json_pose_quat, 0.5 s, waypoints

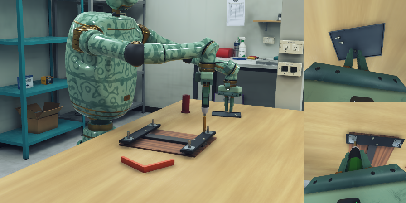R 603 -147 164, 0 -1 -100, 34 -94 0, 30. L 560 356 27, 0 -1 -100, -100 9 0, 13. Base. Camera 1163 -1779 502, -43 88 -20, 90 44 2
{"right": {"position": [0.603, -0.147, 0.164], "rotation": [0.002, 0.985, 0.175, -0.002], "gripper": 0.030}, "left": {"position": [0.560, 0.356, 0.027], "rotation": [0.002, 0.674, -0.739, 0.005], "gripper": 0.013}, "base": [0.000, 0.000, 0.000]}

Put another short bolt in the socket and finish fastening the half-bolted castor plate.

{"right": {"position": [0.603, -0.147, 0.165], "rotation": [-0.001, 0.985, 0.172, 0.002], "gripper": 0.000}, "left": {"position": [0.559, 0.370, 0.036], "rotation": [0.002, 0.745, -0.667, 0.004], "gripper": 0.016}}
